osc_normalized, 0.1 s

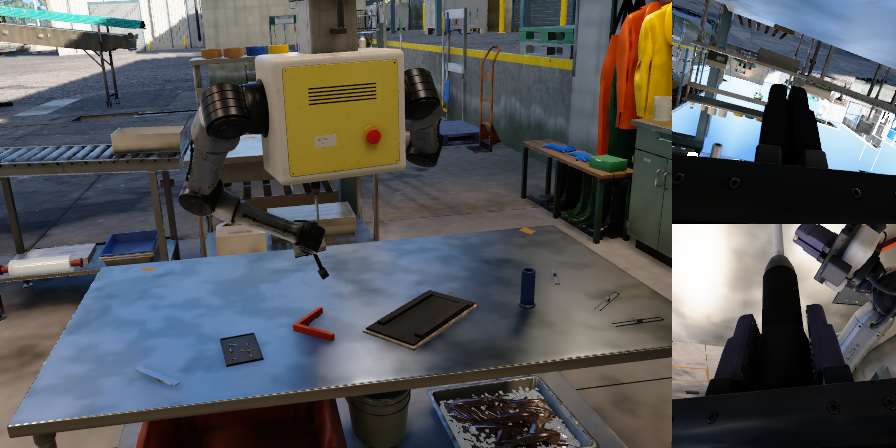R 437 -79 387, -7 24 -97, -96 -29 -1, 35. L 386 -29 152, 85 -18 -50, 12 98 -14, 2. Base. Camera -1384 459 819, 90 -30 -31, -33 -94 -5

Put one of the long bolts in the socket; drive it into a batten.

[0.000, 0.015, -0.008, 0.000, 0.000, 0.000, 1.00, 0.039, -0.036, 0.017, 0.049, -0.083, -0.012, 0.92, 0.000, 0.000, 0.000]
